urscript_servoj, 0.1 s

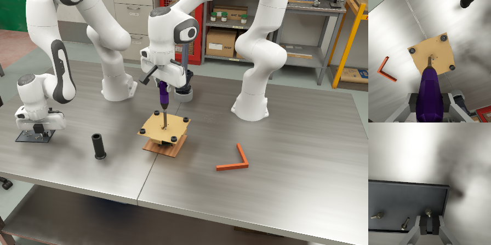R joints -25 24 3 145 -5 11 -34, 475 -522 778, 0 0 -100, -27 96 0, 8. L joints 40 -9 5 134 1 55 16, 402 20 1063, 0 0 -100, -47 -88 0, 34. Camera 1357 330 1653, -77 -19 -61, -24 97 1
servoj([-0.4352, 0.4275, 0.0438, 2.5277, -0.0820, 0.1888, -0.5870]) # right
rq_move(230) # right
servoj([0.6951, -0.1637, 0.0854, 2.3342, 0.0172, 0.9672, 0.2799]) # left
rq_move(148) # left

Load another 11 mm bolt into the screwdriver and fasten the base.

servoj([-0.4342, 0.4338, 0.0426, 2.5261, -0.0828, 0.1834, -0.5865]) # right
rq_move(227) # right
servoj([0.6948, -0.1626, 0.0859, 2.3358, 0.0168, 0.9644, 0.2813]) # left
rq_move(255) # left
